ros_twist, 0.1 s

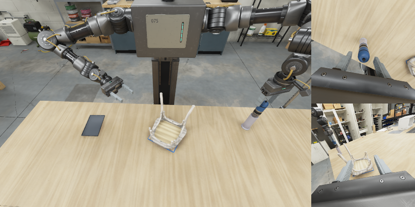R 411 -199 219, 56 81 -14, 82 -57 0, 64. L 424 475 210, 0 0 -100, 29 -96 0, 64. Base. Camera 910 -15 713, -67 -5 -74, -5 100 -2

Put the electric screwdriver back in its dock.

right_twist: {linear: {x: 0.000, y: 0.000, z: 0.000}, angular: {x: 0.00, y: 0.00, z: 0.00}}
right_gripper: {position: 0.064}
left_twist: {linear: {x: 0.004, y: 0.001, z: 0.072}, angular: {x: 0.00, y: 0.00, z: 0.00}}
left_gripper: {position: 0.064}
cmd_vel: {linear: {x: 0.000, y: 0.000}, angular: {z: 0.00}}
